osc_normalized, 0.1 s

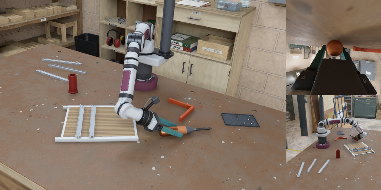R 313 360 21, -62 63 -46, -71 -70 0, 50. Camera 1260 738 690, -77 -44 -46, -52 85 6

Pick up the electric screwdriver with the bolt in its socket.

[0.000, -0.001, -0.004, 0.000, 0.000, 0.000, -0.26]
